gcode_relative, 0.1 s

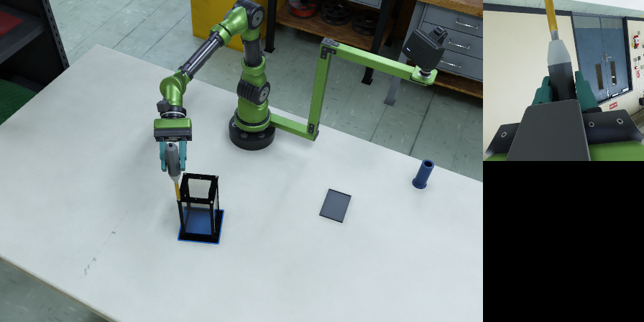R 498 13 347, 78 46 -43, -50 86 0, 37. Camera 1149 536 1326, -58 -29 -76, -46 89 1

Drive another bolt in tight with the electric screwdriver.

G91 G1 X-3.2 Y8.9 Z6.6 A0.0 B0.0 C0.0 S26.7
